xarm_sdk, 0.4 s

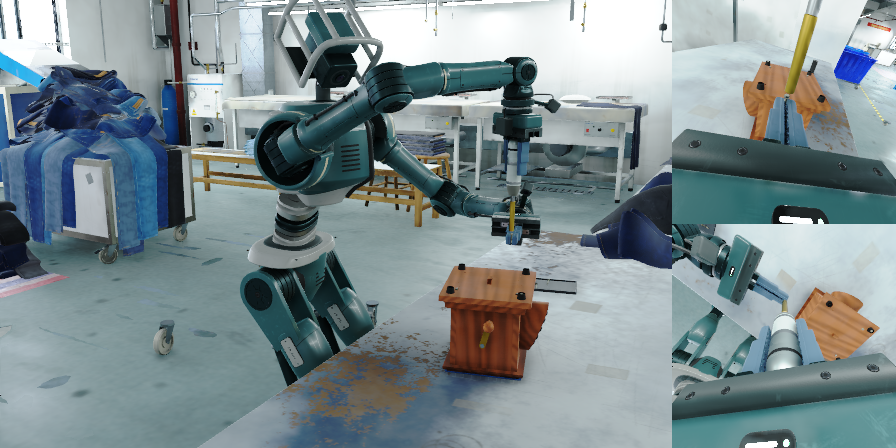R 532 -77 368, 1 2 -100, 77 -64 0, 31. L 529 -72 206, 9 -99 -9, -100 -9 0, 2. Base. Camera 816 -1626 623, -41 88 -24, 91 42 -2
right.set_servo_cartesian([531.9, -77.5, 367.6, -179.8, -1.1, 50.0])
right.set_gripper_position(240)
left.set_servo_cartesian([529.3, -71.7, 206.2, 178.3, -84.9, -82.9])
left.set_gripper_position(17)
base.move(0.0, 0.0, 0.0)

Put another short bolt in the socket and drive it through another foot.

right.set_servo_cartesian([532.3, -79.2, 363.5, -179.9, -1.0, 50.0])
right.set_gripper_position(0)
left.set_servo_cartesian([529.2, -71.6, 206.2, 178.4, -84.9, -83.0])
left.set_gripper_position(38)
base.move(0.0, -0.2, 0.0)
